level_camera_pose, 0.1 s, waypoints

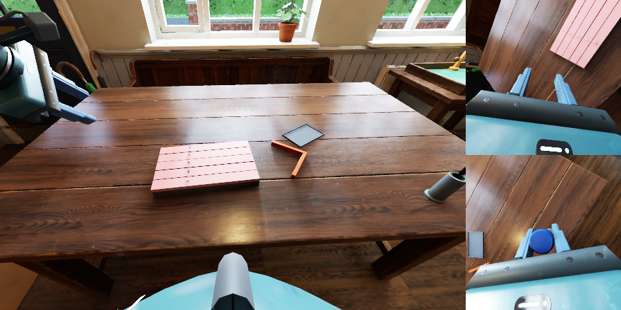R 592 196 327, 34 87 36, 73 0 -69, 35. L -298 174 339, 11 77 63, 38 56 -74, 48. Base. Head 0 42. Camera 451, 0 67 74, 100 0 0
R648549332534587536573500431035 L425543335511577563538556426048 B500500500 E500500

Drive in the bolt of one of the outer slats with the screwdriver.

R630543333528588539582500442020 L425543335512576563538556426048 B499500500 E500501
